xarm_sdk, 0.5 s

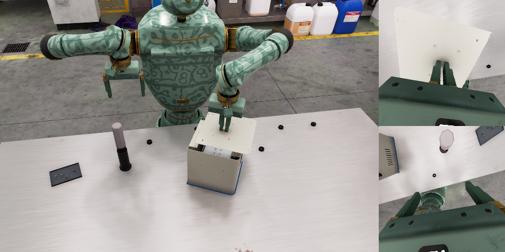R 416 -223 1049, -1 0 -100, 0 -100 0, 110. L 577 116 999, -1 0 -100, -38 -92 0, 8. Base. Camera 1318 -65 1667, -75 6 -66, 8 100 0
right.set_servo_cartesian([416.3, -223.1, 1049.1, 180.0, 0.3, -0.1])
right.set_gripper_position(850)
left.set_servo_cartesian([576.9, 116.0, 998.6, 179.8, 0.4, -22.3])
left.set_gripper_position(59)
base.move(0.0, 0.0, 0.0)

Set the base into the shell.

right.set_servo_cartesian([415.8, -223.0, 1049.4, 180.0, 0.3, -0.1])
left.set_servo_cartesian([567.2, 90.5, 972.8, 179.8, 0.5, -22.3])
left.set_gripper_position(0)
